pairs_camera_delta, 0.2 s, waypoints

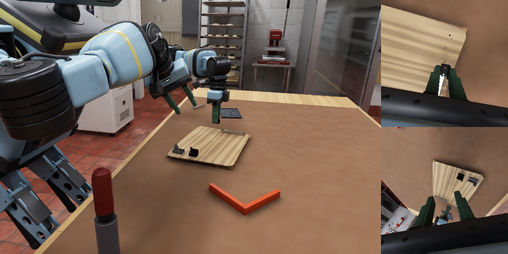R -15 -59 780, 43 65 63, -89 41 18, 40. L 101 -32 1129, -2 94 34, 37 -31 87, 17. Base. Camera 426, 2 -94 -35

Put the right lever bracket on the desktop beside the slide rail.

L: position x=+0 y=+3 z=+1 rotation rx=+0.3 ry=+0.2 rz=-0.4 grip=-3
